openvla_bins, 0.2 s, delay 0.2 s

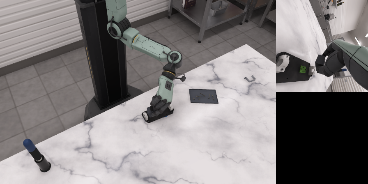R 76 86 1123, -56 71 43, 8 56 -82, 20, tips 19 29 148, 20 83 150, 8 54 76, -14 51 68. Camera 996, 0 -65 -76

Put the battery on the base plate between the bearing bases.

140 122 137 135 101 128 12 128 128 128 128 128 128 128 128 128 128 128 128
